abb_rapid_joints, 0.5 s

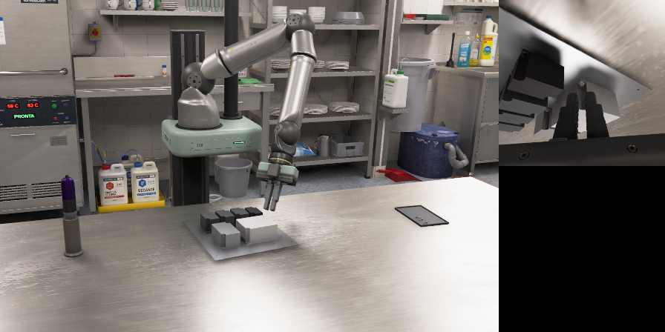R joints -62 58 -40 123 29 2 54, 487 97 68, 39 -37 -84, 69 73 0, 8. Torso joints 585. Base. Camera 1754 -410 595, -90 32 -29, 33 95 2
MoveAbsJ [-61.8,58.0,-40.3,123.0,29.2,1.8,53.9], vmax, fine, tool0;
g_MoveTo 8.0;
Set_torso [584.7];
Set_base [0.0,0.0,0.0];

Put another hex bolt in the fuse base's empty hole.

MoveAbsJ [-50.9,48.9,-35.1,119.1,24.6,11.2,47.2], vmax, fine, tool0;
g_MoveTo 9.0;
